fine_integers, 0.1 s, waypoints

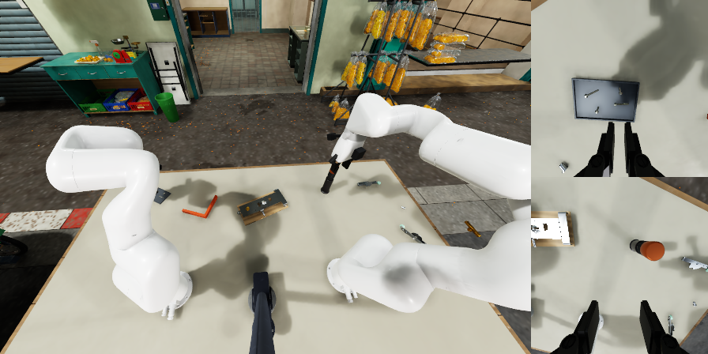R 399 -350 289, 0 0 -100, 37 -93 0, 52. L 493 526 81, 0 0 -100, -43 -90 0, 13. Camera -83 -6 805, 65 -5 -76, -8 -100 0
39891,-34964,28935,30859,5880,33,5193,49332,52640,8117,-30631,6951,11,1261

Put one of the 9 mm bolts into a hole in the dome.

39886,-34972,28939,30873,5865,-218,5195,49341,52931,8113,-30815,7316,-1176,1261
